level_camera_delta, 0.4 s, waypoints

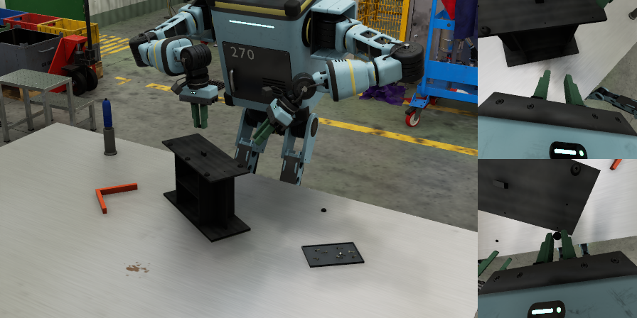R -111 730 1807, 5 100 -2, -86 5 50, 16. L 64 758 1763, -62 78 -6, -10 0 99, 28. Base. Camera 966, 0 42 91, 100 -1 0

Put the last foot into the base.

R501525498503500506497 L578556469508458470500 B500500500
